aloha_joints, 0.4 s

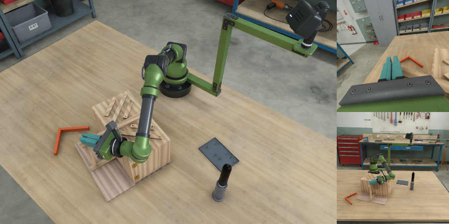R joints -23 58 8 60 -123 119 -101, 571 49 964, 30 -94 -18, -95 -31 0, 6. Camera 813 622 1745, -50 -41 -76, -63 77 0
[-0.393, 1.006, 0.145, 1.039, -2.145, 2.069, -1.769, 0.06]

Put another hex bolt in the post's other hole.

[-0.396, 1.018, 0.144, 1.034, -2.143, 2.069, -1.761, 0.00]
